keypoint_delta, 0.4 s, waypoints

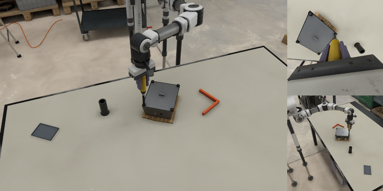R -30 726 774, 0 100 0, -80 0 -61, 30. Base. Camera 954, -3 72 70, 100 4 0

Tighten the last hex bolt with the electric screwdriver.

R500506500492500494508500506 B500500500
